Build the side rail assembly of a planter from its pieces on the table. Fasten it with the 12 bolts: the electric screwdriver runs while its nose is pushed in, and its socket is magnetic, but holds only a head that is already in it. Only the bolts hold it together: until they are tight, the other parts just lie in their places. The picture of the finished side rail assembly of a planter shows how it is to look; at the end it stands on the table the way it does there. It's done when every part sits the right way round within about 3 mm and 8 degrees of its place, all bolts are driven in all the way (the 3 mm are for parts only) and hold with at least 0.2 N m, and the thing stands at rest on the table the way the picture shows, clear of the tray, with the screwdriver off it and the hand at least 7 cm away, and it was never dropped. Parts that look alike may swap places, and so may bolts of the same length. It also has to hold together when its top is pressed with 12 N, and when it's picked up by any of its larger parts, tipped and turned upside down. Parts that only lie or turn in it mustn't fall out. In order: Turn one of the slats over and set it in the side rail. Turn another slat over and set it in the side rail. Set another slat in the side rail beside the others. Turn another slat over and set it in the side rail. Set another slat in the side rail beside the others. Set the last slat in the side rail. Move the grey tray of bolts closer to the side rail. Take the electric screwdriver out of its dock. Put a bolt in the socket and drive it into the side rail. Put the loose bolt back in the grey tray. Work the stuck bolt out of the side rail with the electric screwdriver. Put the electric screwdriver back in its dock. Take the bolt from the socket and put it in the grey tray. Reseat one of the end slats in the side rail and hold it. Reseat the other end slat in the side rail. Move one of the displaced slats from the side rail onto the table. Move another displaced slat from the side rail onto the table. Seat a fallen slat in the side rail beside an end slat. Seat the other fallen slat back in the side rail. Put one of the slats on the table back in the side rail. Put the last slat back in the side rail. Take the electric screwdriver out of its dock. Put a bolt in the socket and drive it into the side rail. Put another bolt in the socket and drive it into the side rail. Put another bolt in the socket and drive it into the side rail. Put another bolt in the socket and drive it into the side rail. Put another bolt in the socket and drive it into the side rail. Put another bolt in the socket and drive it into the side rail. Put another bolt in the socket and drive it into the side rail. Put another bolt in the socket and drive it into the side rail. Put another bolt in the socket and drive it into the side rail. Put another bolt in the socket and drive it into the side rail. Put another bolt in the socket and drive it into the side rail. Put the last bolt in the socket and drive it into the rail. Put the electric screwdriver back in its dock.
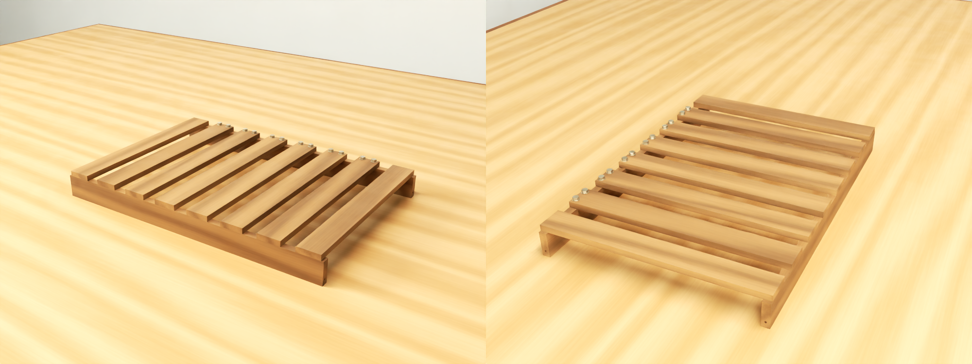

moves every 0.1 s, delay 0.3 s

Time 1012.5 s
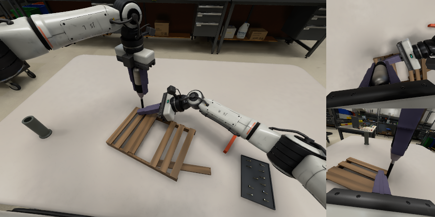C548 R471618347411544515517501599000e577577279 L476591353501600500587499450036e418527304 E506548

hold
hold
hold
hold
hold
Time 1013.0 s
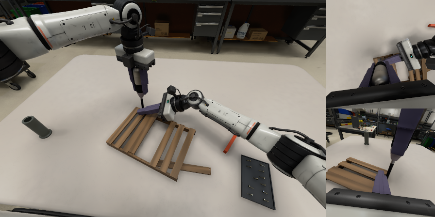C548 R471618347411544515517501599000e577577279 L476591353501600500586499450036e418527304 E506548

hold
hold
hold
hold
hold
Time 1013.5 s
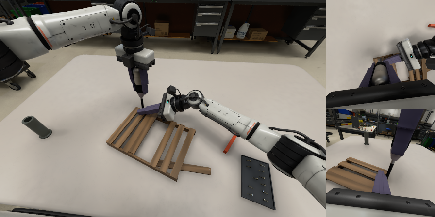C548 R471618347411544515517501599000e577577279 L476591353502600500586499450036e418527304 E506548

hold
hold
hold
hold
hold
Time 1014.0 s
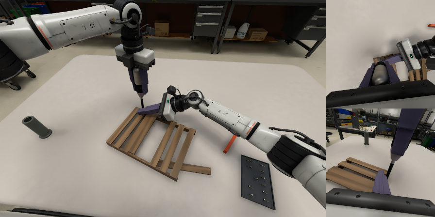C548 R471618347411544515517501599000e577577279 L476591353502600500586499450036e418527304 E506548

hold
hold
hold
hold
hold
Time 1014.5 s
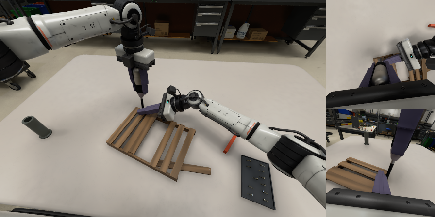C548 R471618347411544515517501599000e577577279 L476591353501600500586499450036e418527304 E506548

hold
hold
hold
hold
hold
